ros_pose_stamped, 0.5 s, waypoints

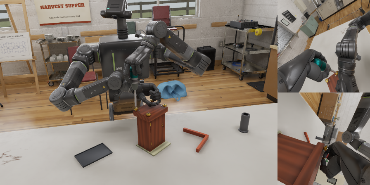R 458 110 202, 71 50 -50, -58 82 -1, 0, tips 17 37 106, 18 57 108, 6 43 74, -10 40 66, -21 39 60. L 466 10 342, 0 -5 -100, -50 87 -4, 27, tips 16 -27 124, 23 -68 125, 7 -70 125, -10 -43 56, -21 -42 51. Base. Camera 1331 -71 654, -91 10 -40, 13 99 -5
right_pose: {position: {x: 0.4579, y: 0.1102, z: 0.2020}, orientation: {x: -0.266, y: 0.824, z: 0.148, w: 0.478}}
right_gripper: {position: 0.0000}
right_thumb: {thumb_x: 0.0174, thumb_y: 0.0372, thumb_z: 0.1064}
right_index: {index_x: 0.0185, index_y: 0.0566, index_z: 0.1081}
right_middle: {middle_x: 0.0063, middle_y: 0.0432, middle_z: 0.0738}
right_ring: {ring_x: -0.0098, ring_y: 0.0405, ring_z: 0.0657}
right_little: {little_x: -0.0212, little_y: 0.0390, little_z: 0.0595}
left_pose: {position: {x: 0.4658, y: 0.0105, z: 0.3416}, orientation: {x: 0.257, y: -0.966, z: 0.023, w: 0.004}}
left_gripper: {position: 0.0271}
left_thumb: {thumb_x: 0.0157, thumb_y: -0.0271, thumb_z: 0.1241}
left_index: {index_x: 0.0235, index_y: -0.0683, index_z: 0.1252}
left_middle: {middle_x: 0.0066, middle_y: -0.0701, middle_z: 0.1253}
left_ring: {ring_x: -0.0098, ring_y: -0.0426, ring_z: 0.0559}
left_little: {little_x: -0.0214, little_y: -0.0415, little_z: 0.0507}
base: {forward: 0.0000, left: 0.0000, turn_left: 0.000}

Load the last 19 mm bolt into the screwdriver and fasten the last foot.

right_pose: {position: {x: 0.4580, y: 0.1102, z: 0.2020}, orientation: {x: -0.266, y: 0.824, z: 0.147, w: 0.478}}
right_thumb: {thumb_x: 0.0175, thumb_y: 0.0380, thumb_z: 0.1069}
right_index: {index_x: 0.0183, index_y: 0.0563, index_z: 0.1080}
right_middle: {middle_x: 0.0062, middle_y: 0.0426, middle_z: 0.0733}
right_ring: {ring_x: -0.0099, ring_y: 0.0405, ring_z: 0.0650}
right_little: {little_x: -0.0210, little_y: 0.0391, little_z: 0.0590}
left_pose: {position: {x: 0.4666, y: 0.0098, z: 0.3385}, orientation: {x: 0.257, y: -0.966, z: 0.023, w: 0.004}}
left_gripper: {position: 0.0116}
left_thumb: {thumb_x: 0.0165, thumb_y: -0.0429, thumb_z: 0.1199}
left_index: {index_x: 0.0217, index_y: -0.0628, index_z: 0.1238}
left_middle: {middle_x: 0.0072, middle_y: -0.0600, middle_z: 0.1214}
left_ring: {ring_x: -0.0099, ring_y: -0.0421, ring_z: 0.0561}
left_little: {little_x: -0.0208, little_y: -0.0407, little_z: 0.0517}
base: {forward: 0.0000, left: -0.0002, turn_left: 0.000}
